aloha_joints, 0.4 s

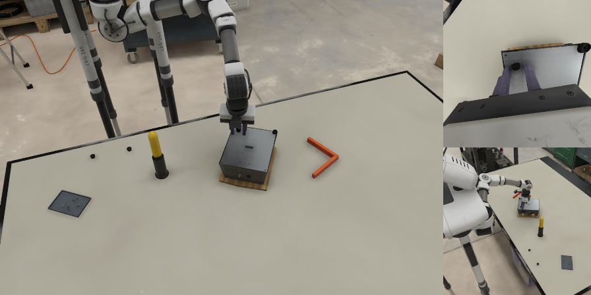R joints -73 107 113 91 76 80 14, 668 317 104, -19 9 -98, 43 90 0, 30. Torso joints 637. Base. Camera 1526 21 954, -67 18 -72, 30 95 -4
[-1.282, 1.859, 1.966, 1.581, 1.321, 1.396, 0.243, 0.27, 0.637, 0.000, 0.000, 0.000]

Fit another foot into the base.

[-1.284, 1.858, 1.964, 1.581, 1.319, 1.394, 0.245, 0.00, 0.637, 0.000, 0.000, 0.000]
